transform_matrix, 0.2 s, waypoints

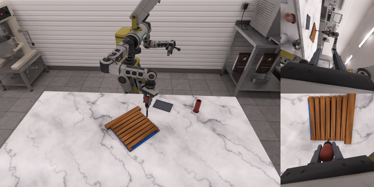R 298 -529 197, -7 -19 -98, -94 34 0, 32. L 310 142 238, 0 -100 1, 0 1 100, 40. Base. Camera 524 -1324 987, -25 72 -65, 95 32 -1
right matrix: -0.335 -0.939 -0.075 0.298 -0.919 0.344 -0.191 -0.529 0.205 0.005 -0.979 0.197; gripper: 0.032
left matrix: 1.000 -0.002 -0.001 0.310 -0.001 0.009 -1.000 0.142 0.002 1.000 0.009 0.238; gripper: 0.040
base: 0.000 0.000 0.000

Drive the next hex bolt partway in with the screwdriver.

right matrix: -0.335 -0.940 -0.072 0.303 -0.919 0.342 -0.193 -0.532 0.206 0.002 -0.979 0.195; gripper: 0.000
left matrix: 1.000 -0.002 -0.002 0.309 -0.002 0.009 -1.000 0.142 0.002 1.000 0.009 0.238
